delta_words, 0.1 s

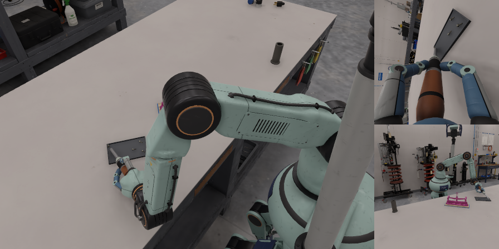R -216 782 542, -51 34 79, 4 93 -37, 22, tips 0 -25 145, 14 7 144, -15 7 144. Base. Camera 836, 0 73 69, 100 1 0

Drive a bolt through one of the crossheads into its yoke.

R left 6 down 4 away 6 tipaway 0 close 15t499532481i481482484m524476479 B500500500
